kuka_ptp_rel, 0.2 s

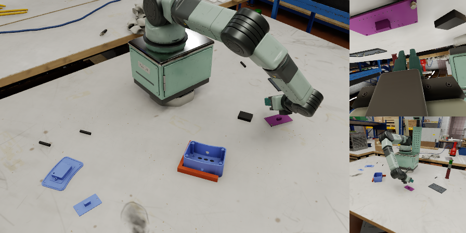R joints 5 78 37 83 -5 69 46, 338 204 61, -75 30 -59, -38 -92 3, 11. Camera 875 -688 816, -59 48 -65, 63 78 0

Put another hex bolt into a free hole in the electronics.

PTP_REL {A1 -4.86, A2 -3.88, A3 -0.96, A4 4.72, A5 -2.85, A6 -6.04, A7 2.54}
